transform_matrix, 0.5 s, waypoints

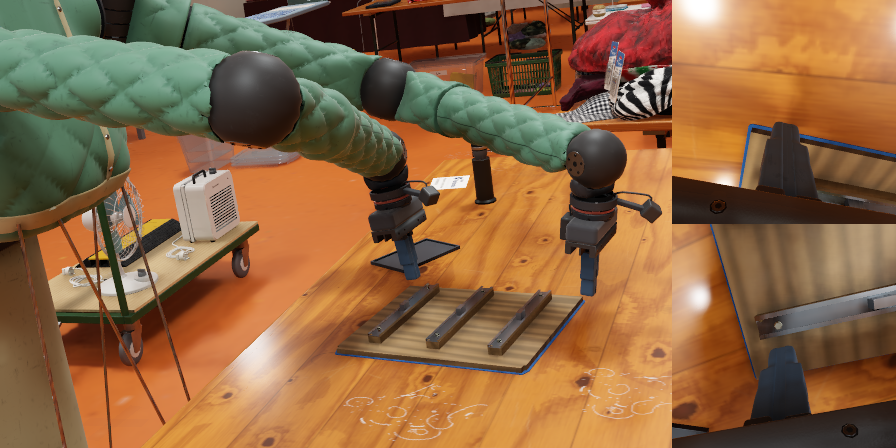R 611 228 51, 14 -3 -99, -14 -99 1, 0. L 912 191 38, -13 3 -99, -15 -99 -1, 0. Camera 1190 -1274 635, -41 87 -29, 91 38 -15
right matrix: 0.980 -0.145 0.136 0.611 -0.143 -0.989 -0.026 0.228 0.139 0.006 -0.990 0.051; gripper: 0.000
left matrix: 0.980 -0.146 -0.134 0.912 -0.143 -0.989 0.028 0.191 -0.137 -0.008 -0.991 0.038; gripper: 0.000

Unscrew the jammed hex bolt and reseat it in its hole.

left matrix: 0.980 -0.145 -0.134 0.912 -0.142 -0.989 0.028 0.193 -0.136 -0.009 -0.991 0.025
